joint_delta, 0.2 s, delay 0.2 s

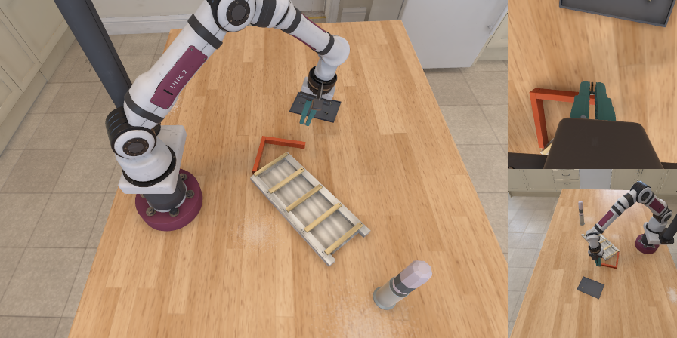R joints -28 46 86 -8 64 -70, 371 231 832, -17 7 -98, 95 -27 -18, 6. Camera 282 -392 1489, -7 57 -82, 100 3 -6

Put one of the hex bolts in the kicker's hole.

R415545462213697595494
